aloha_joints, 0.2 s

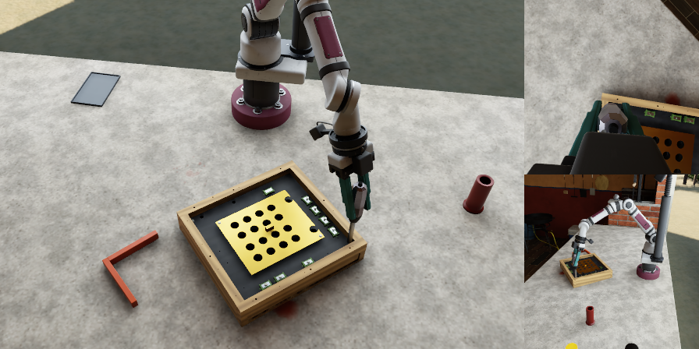R joints -27 36 84 -3 48 -37, 467 264 170, 23 25 -94, 70 -71 -1, 29. Camera 1135 170 966, -67 -10 -73, -15 99 0
[-0.466, 0.629, 1.473, -0.055, 0.833, -0.638, 0.37]

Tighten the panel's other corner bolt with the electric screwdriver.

[-0.465, 0.627, 1.491, -0.038, 0.808, -0.642, 0.00]
